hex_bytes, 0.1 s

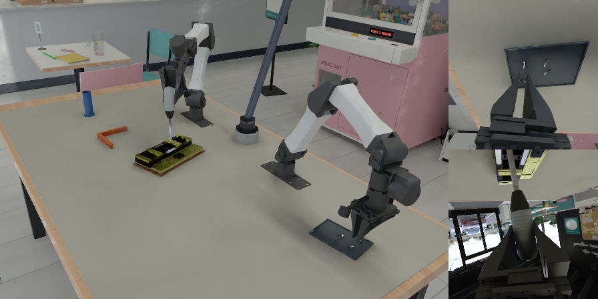R -185 522 1408, -22 49 -84, 97 0 -25, 37. L 375 682 853, -1 100 -1, -46 0 89, 13. Camera 723, 1 45 89, 100 -3 0

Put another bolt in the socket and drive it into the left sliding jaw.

800800800800800800A398008008008008007F5D32
